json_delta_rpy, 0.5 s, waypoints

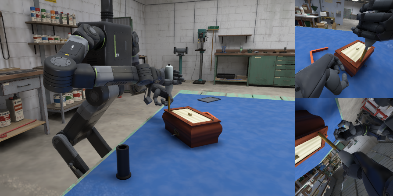R 421 -91 237, 85 52 -7, -52 83 -20, 0, tips 18 67 115, 21 78 126, 4 42 122, -12 59 120, -28 65 108. L 320 -41 95, 17 -65 -74, -97 -26 0, 2, tips 17 -34 107, 18 -59 108, 6 -43 74, -10 -40 66, -21 -39 59. Base. Camera 632 -1066 401, -35 91 -24, 93 36 -1

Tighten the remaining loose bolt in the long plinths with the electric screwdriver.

{"right": {"position": {"x": 0.5, "y": 0.5, "z": -3.7}, "rotation": {"roll": 0.0, "pitch": 0.5, "yaw": -0.1}, "thumb": {"thumb_x": 0.9, "thumb_y": 18.6, "thumb_z": -12.7}, "index": {"index_x": -0.3, "index_y": -5.2, "index_z": -0.1}, "middle": {"middle_x": 0.9, "middle_y": -6.6, "middle_z": -3.5}, "ring": {"ring_x": 0.1, "ring_y": 0.4, "ring_z": -0.2}, "little": {"little_x": -0.8, "little_y": 0.5, "little_z": 0.0}}, "left": {"position": {"x": -0.2, "y": 0.1, "z": 0.1}, "thumb": {"thumb_x": 0.0, "thumb_y": -0.1, "thumb_z": 0.0}, "index": {"index_x": -0.1, "index_y": 0.0, "index_z": -0.1}, "middle": {"middle_x": -0.2, "middle_y": 0.1, "middle_z": 0.2}, "ring": {"ring_x": 0.0, "ring_y": 0.0, "ring_z": 0.5}, "little": {"little_x": 0.3, "little_y": 0.1, "little_z": -0.7}}, "base": {"forward": -0.3, "left": -0.5, "turn_left": 0.0}}
